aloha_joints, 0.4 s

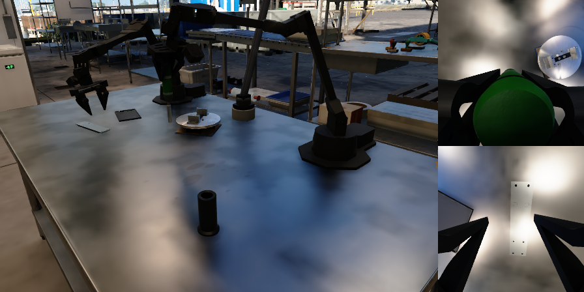R joints 17 31 74 7 79 88, 515 -308 79, -10 9 -99, 95 30 -6, 64. L joints 44 23 57 12 83 -36, 411 78 245, 7 -35 -93, -99 -17 -1, 30. Camera 915 945 438, -58 -71 -40, -77 64 -3
[0.760, 0.393, 1.001, 0.212, 1.451, -0.637, 0.45, 0.292, 0.539, 1.283, 0.120, 1.386, 1.536, 0.96]

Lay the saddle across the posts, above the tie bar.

[0.586, 0.397, 0.975, 0.212, 1.473, -0.637, 0.29, 0.246, 0.519, 1.290, 0.005, 1.342, 1.595, 0.96]
